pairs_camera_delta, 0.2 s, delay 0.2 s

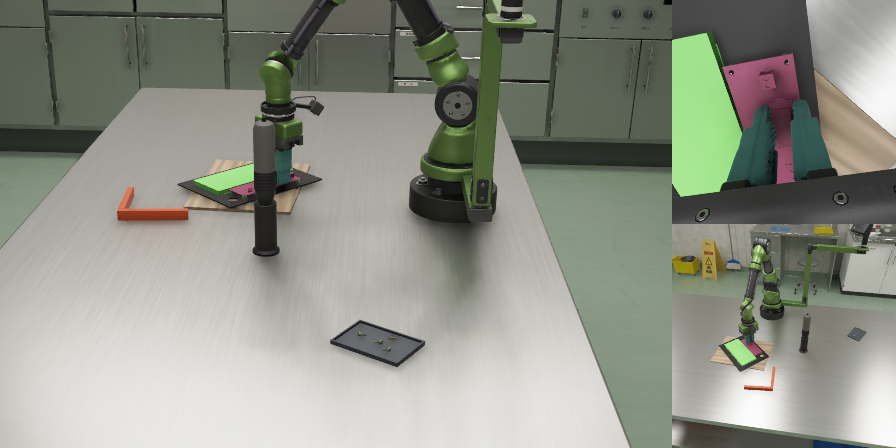R -115 -97 2016, -1 92 39, 69 29 -67, 17. Camera 712, 1 -92 -38

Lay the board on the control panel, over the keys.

position x=+0 y=+0 z=+0 grip=+15
